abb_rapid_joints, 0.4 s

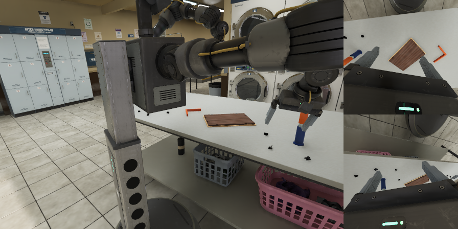R joints 21 97 -18 123 -70 21 80, 354 -464 235, 13 37 -92, -72 67 17, 110. L joints 137 -2 -116 97 -55 43 -168, 457 -6 381, -1 0 -100, 0 100 0, 110. Torso joints 732. Base. Camera -273 -791 492, 45 83 -32, 87 -49 -5
T_ROB_R: MoveAbsJ [20.7,97.0,-18.5,122.7,-69.6,21.3,79.9], vmax, fine, tool0;
T_ROB_R: g_MoveTo 110.0;
T_ROB_L: MoveAbsJ [136.7,-2.4,-115.8,97.4,-55.4,43.1,-167.7], vmax, fine, tool0;
T_ROB_L: g_MoveTo 110.0;
Set_torso [731.9];
Set_base [0.0,0.0,0.0];

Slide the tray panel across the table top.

T_ROB_R: MoveAbsJ [31.8,85.7,-25.4,124.1,-70.0,22.4,53.5], vmax, fine, tool0;
T_ROB_L: MoveAbsJ [136.4,-2.4,-115.9,97.6,-55.3,42.7,-167.6], vmax, fine, tool0;
Set_torso [734.7];
